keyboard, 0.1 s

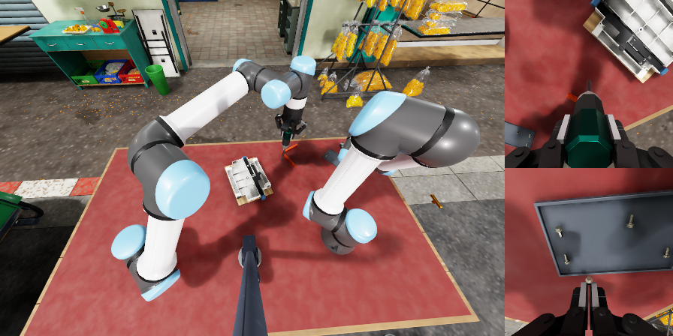R 568 789 630, 29 93 22, -61 0 79, 2. L 158 533 544, 0 100 -3, -90 1 44, 33. Camera 852, 0 83 56, 100 0 0

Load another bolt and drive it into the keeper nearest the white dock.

R> a17 r7 s2 k3 q1 j2 x2 L> x33
